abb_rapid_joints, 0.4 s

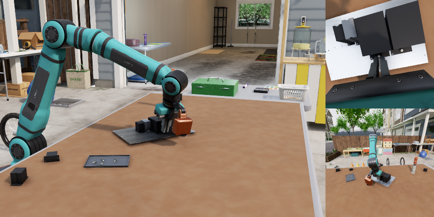R joints 6 19 94 13 83 36, 764 -26 32, -25 26 -93, 72 70 0, 6. Camera 1116 -1372 475, -25 94 -25, 97 26 0
MoveAbsJ [6.3,19.4,94.5,13.4,82.5,35.9], vmax, fine, tool0;
g_MoveTo 6.0;

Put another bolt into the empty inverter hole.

MoveAbsJ [6.2,19.6,95.2,13.5,81.6,35.8], vmax, fine, tool0;
g_MoveTo 0.0;
